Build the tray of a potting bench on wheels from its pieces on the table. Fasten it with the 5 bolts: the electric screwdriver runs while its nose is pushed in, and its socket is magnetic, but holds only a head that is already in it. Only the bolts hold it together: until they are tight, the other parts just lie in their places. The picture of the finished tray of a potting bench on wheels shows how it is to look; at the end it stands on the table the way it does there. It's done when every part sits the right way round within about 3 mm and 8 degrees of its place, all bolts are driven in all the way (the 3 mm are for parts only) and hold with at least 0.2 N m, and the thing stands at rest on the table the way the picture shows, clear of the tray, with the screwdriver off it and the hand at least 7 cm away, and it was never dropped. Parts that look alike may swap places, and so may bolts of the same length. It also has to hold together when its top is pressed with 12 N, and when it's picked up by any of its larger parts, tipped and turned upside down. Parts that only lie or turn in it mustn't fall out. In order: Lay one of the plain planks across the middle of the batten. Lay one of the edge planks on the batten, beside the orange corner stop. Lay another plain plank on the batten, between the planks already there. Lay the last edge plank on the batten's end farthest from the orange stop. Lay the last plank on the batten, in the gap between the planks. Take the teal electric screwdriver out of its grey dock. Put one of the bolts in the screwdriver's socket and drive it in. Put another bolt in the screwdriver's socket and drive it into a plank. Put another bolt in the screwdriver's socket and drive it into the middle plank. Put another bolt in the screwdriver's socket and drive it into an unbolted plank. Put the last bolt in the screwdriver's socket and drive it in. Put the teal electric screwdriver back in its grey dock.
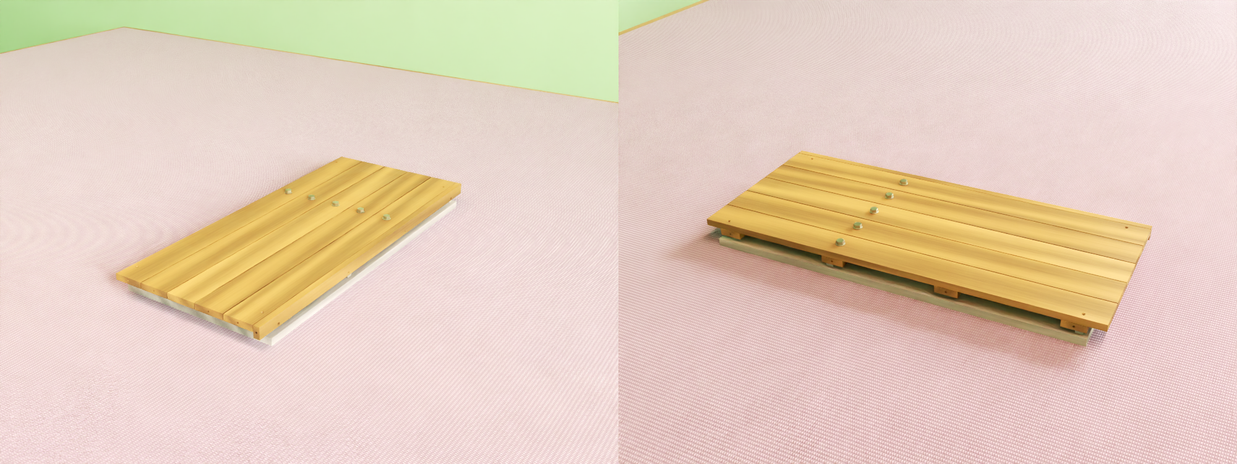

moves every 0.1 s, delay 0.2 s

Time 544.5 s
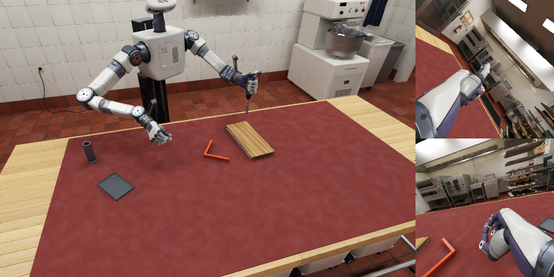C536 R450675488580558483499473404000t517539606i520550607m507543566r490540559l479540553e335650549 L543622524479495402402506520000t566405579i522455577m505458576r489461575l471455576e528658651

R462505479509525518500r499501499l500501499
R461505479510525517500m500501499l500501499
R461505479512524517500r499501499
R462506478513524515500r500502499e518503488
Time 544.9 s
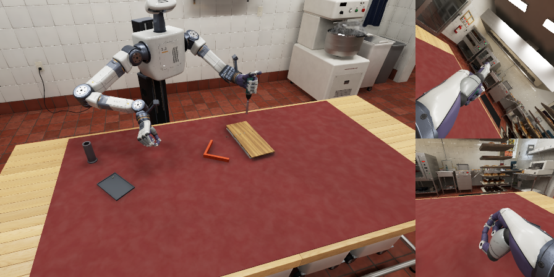C536 R435678480555577468474479406000t517539606i520550607m507544563r490541557l479541552e335645545 L543622524480495402402506520000t566405579i522455577m505458576r489461575l471455576e528658651

R463507478514524514500
R462508477515523513500
R461509476516522511500
R458509475515522509500
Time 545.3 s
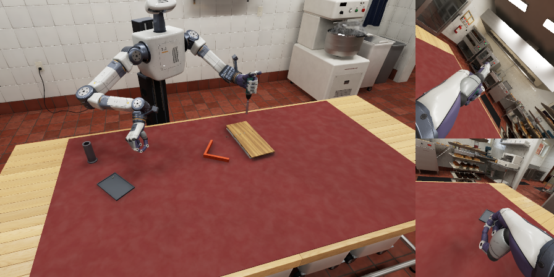C536 R418681471527591468448486416000t517539606i520550607m507545563r490543556l478542551e341646541 L543622524480495402402506520000t566405579i522455577m505458576r489461575l471455576e527658651

R457510476514521508500
R456510477513519507500
R457513479513516505500
R459517483511514504500
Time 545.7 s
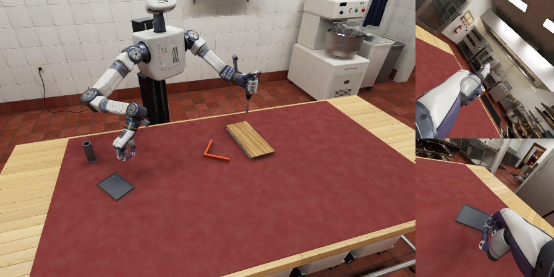C536 R401685463508598483427494432000t517539606i520550607m507545563r490543556l478542551e348648537 L543622524480495402402506520000t566405579i522455577m505458576r489461575l471455576e528658651

R466523490508510503500
R475527497504507502500e499502501
R484526503502504501500
R491521505
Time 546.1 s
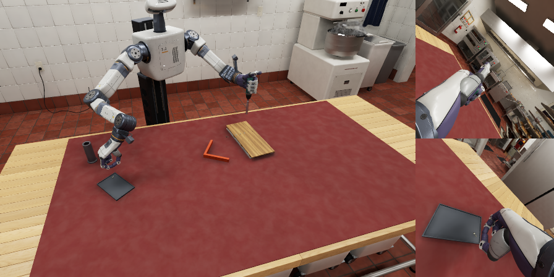C536 R385691457501600498416499446000t517539606i520550607m507545563r490543556l478542551e352648535 L543622524480495402402506520000t566405579i522455577m505458576r489461575l471455576e528658651

R497514505
hold
hold
R500500500
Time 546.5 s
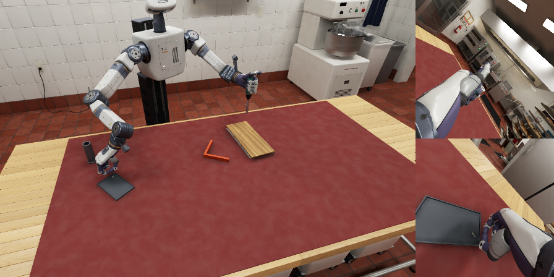C536 R381700458500600500414500449000t517539606i520550607m507545563r490543556l478542551e350649537 L543622524479495402402506520000t566405579i522455577m505458576r489461575l471455576e528658651

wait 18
R500500500
R504500495500501500500
R507501491
R508502489500501500500
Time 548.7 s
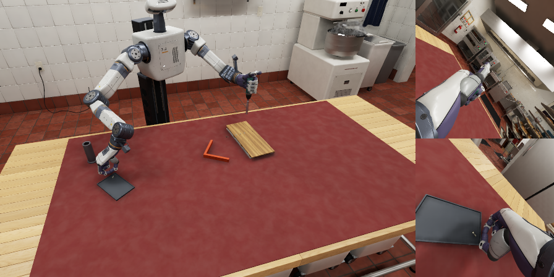C536 R381701458500600500414500449000t517539606i520550607m507545563r490543556l478542551e350649537 L543622524480495402402506520000t566405579i522455577m505458576r489461575l471455576e528658651

R506504491
R503504494
R501504497
R500503499
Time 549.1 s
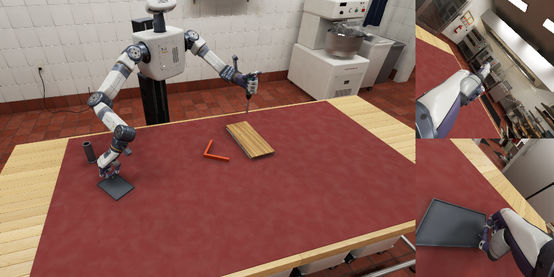C536 R384702454500600500413500450000t517539606i520550607m507545563r490543556l478542551e356651535 L543622524480495402402506520000t566405579i522455577m505458576r489461575l471455576e528658651

R501502499
hold
R500500500
hold
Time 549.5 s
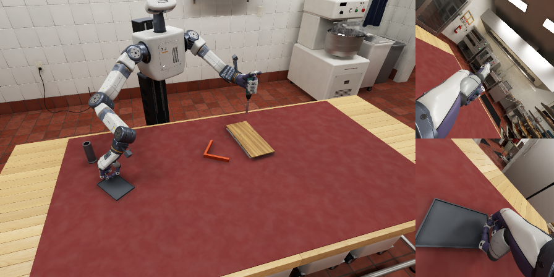C536 R384703454500600500413500450000t517539606i520550607m507545563r490543556l478542551e357651535 L543622524479495402402506520000t566405579i522455577m505458576r489461575l471455576e528658651

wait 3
R500501500
hold
R500502500
R500502500
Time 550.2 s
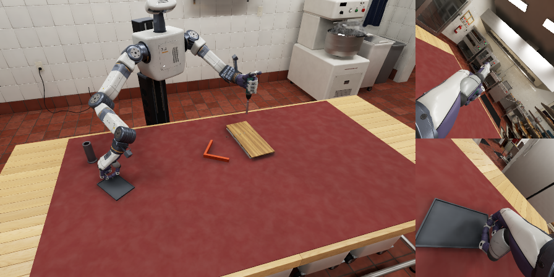C536 R384703454500600500413500450000t517539606i520550607m507545563r490543556l478542551e357652535 L543622524480495402402506520000t566405579i522455577m505458576r489461575l471455576e528658651

R502502501
R504502502
R506502502
R506503503
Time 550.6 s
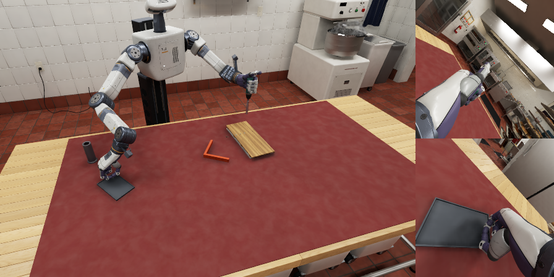C536 R384703454500600499413499450000t517539606i520550607m507545563r490543556l478542551e358652535 L543621524480495402402506520000t566405579i522455577m505458576r489461575l471455576e528658651

R506502503
R506502504
R506502504
R506502504
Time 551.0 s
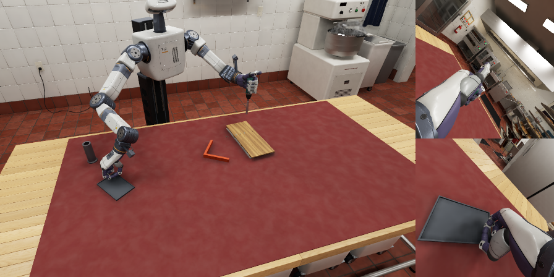C536 R386704455500600499413499450000t517539606i520550607m507545563r490543556l478542551e358652535 L543622524480495402402506520000t566405579i522455577m505458576r489461575l471455576e528658651

R505502504
R505502504
R503502503
hold
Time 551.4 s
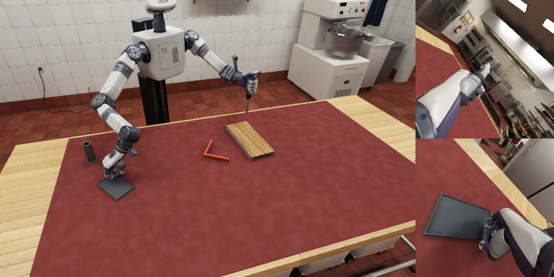C536 R389704456500600499413499450000t517539606i520550607m507545563r490543556l478542551e359653535 L543622524480495402402506520000t566405579i522455577m505458576r489461575l471455576e528658651

R500502501
hold
hold
hold
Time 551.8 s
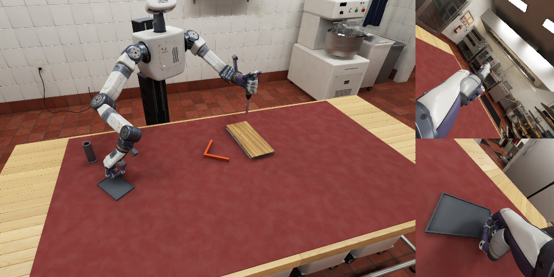C536 R389704457500600499413499450000t517539606i520550607m507545563r490543556l478542551e359653535 L543621524479495402402506520000t566405579i522455577m505458576r489461575l471455576e528658651

R500500501
R500497501
R499494502
R497492503
R494493505
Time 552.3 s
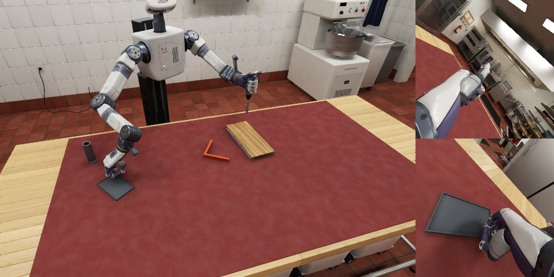C536 R389703457500600500413499450000t517539606i520550607m507545563r490543556l478542551e359653535 L543622524479495402402506520000t566405579i522455577m505458576r489461575l471455576e528658651

R491495507
R490498508
R492498507
R496499505
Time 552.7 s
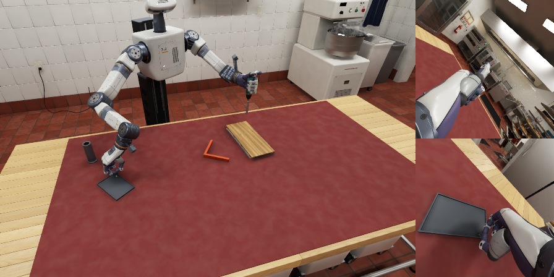C536 R387701459500600499413499450000t517539606i520550607m507545563r490543556l478542551e356652536 L543622524479495402402506520000t566405579i522455577m505458576r489461575l471455576e528658651

hold
hold
hold
hold
R499500500
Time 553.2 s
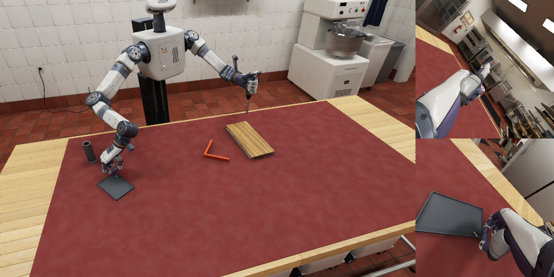C536 R385700461500600500413500450000t517539606i520550607m507545563r490543556l478542551e353651537 L543622524480495402402506520000t566405579i522455577m505458576r489461575l471455576e528658651

hold
hold
R500500500
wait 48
R500497500
R500492500
R500486500500499500500
R500485501500496500500
R500486500500492500500
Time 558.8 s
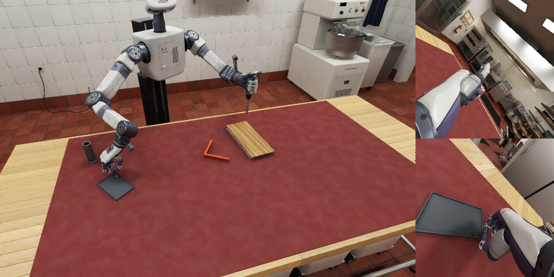C536 R385699460500600500413500450000t517539606i520550607m507545563r490543556l478542551e352651537 L543622524480495402402506520000t566405579i522455577m505458576r489461575l471455576e528658651

R499489500500486500500
R499491500500480500500
R500493500501475500500
R501492500500471500500
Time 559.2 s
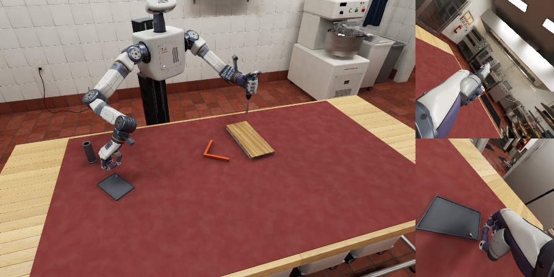C536 R385694460500600499419499442000t517539606i520550607m507545563r490543556l478542551e349648537 L543622524479495402402506520000t566405579i522455577m505458576r489461575l471455576e528658651

R502492499500469500500e471469506
R502492498500467500500
R502493497500467499500
R503494497500467499500
